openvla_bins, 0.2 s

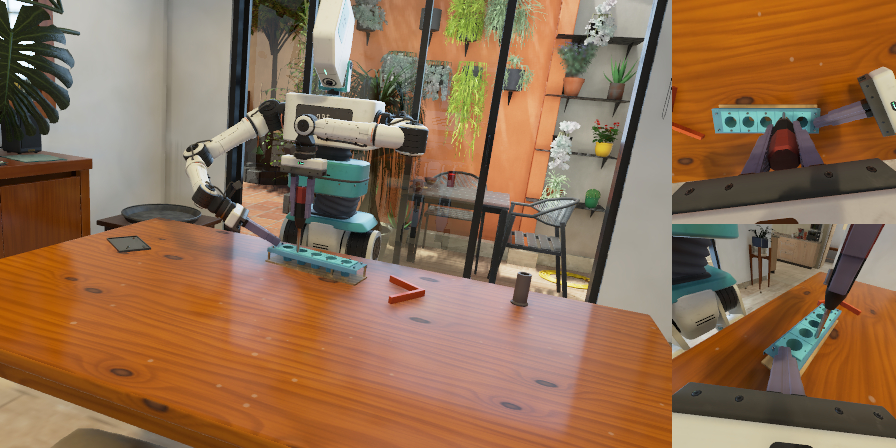R -191 54 1573, 82 54 20, 8 24 -97, 0. L -106 -34 1485, -8 97 24, -94 -16 30, 34. Base. Camera 500, 10 -97 -23

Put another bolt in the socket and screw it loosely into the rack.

128 128 128 128 128 128 5 128 124 126 128 128 128 0 128 128 128
